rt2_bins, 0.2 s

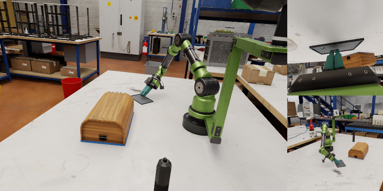R 343 -278 31, 49 56 -67, -76 65 0, 6. Camera 163 890 493, 14 -92 -37, -98 -18 7

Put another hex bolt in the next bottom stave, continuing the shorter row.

0 132 135 150 118 130 131 254
